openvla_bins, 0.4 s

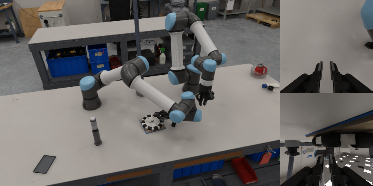R 123 146 1368, -82 3 57, -48 51 -72, 13. L 420 62 1328, 3 83 56, -98 14 -15, 20. Camera 958, -4 -83 -56

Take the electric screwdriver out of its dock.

129 127 127 128 128 128 39 128 128 128 128 128 128 60
